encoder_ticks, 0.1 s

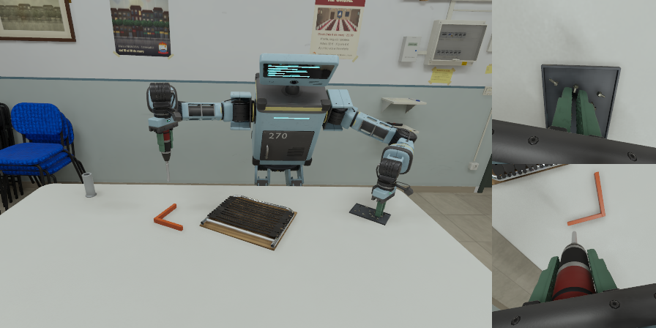R joints 120 77 -66 89 -90 115 -50, 450 -538 287, 0 1 -100, 89 -46 -1, 37. L joints 88 59 -71 102 -107 85 80, 493 343 16, 0 -1 -100, 63 -78 1, 8. Torso joints 380. Base. Camera 1504 -263 654, -92 3 -38, 3 100 2
3416,2920,1295,3061,1024,3357,1479,37,3048,2719,1240,3206,835,3015,2958,8,380,0,0,2048

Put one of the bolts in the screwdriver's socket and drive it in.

3417,2919,1296,3061,1023,3359,1481,0,3047,2720,1241,3206,835,3014,2957,9,380,0,0,2048
